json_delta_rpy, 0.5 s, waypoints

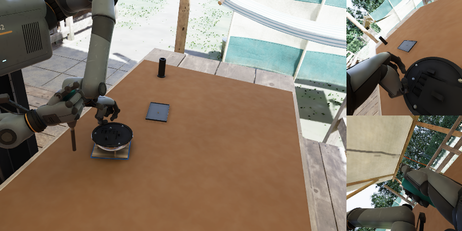R 517 -105 1084, -2 95 32, 98 -4 17, 0, tips 69 94 78, 24 36 85, 6 25 70, -12 22 63. L 456 72 841, 4 7 -100, -1 -100 -7, 3, tips 17 -33 108, 25 -61 109, 6 -44 75, -13 -40 67. Base. Camera 1046 -617 1478, -35 76 -55, 87 48 10

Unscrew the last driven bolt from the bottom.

{"right": {"position": {"x": -0.3, "y": 0.3, "z": 0.6}, "rotation": {"roll": -0.3, "pitch": 0.0, "yaw": 0.0}, "thumb": {"thumb_x": -2.5, "thumb_y": 1.1, "thumb_z": 0.7}, "index": {"index_x": 0.0, "index_y": -1.3, "index_z": -5.8}, "middle": {"middle_x": 0.0, "middle_y": 1.0, "middle_z": -5.4}, "ring": {"ring_x": 0.0, "ring_y": 2.1, "ring_z": -5.7}}, "left": {"position": {"x": 14.6, "y": -8.3, "z": -16.3}, "rotation": {"roll": 0.0, "pitch": 0.0, "yaw": -0.3}, "thumb": {"thumb_x": 0.1, "thumb_y": -0.1, "thumb_z": 0.0}, "index": {"index_x": 0.1, "index_y": -0.2, "index_z": 0.3}, "middle": {"middle_x": 0.0, "middle_y": -0.2, "middle_z": -0.1}, "ring": {"ring_x": -0.1, "ring_y": -0.1, "ring_z": -0.4}}}
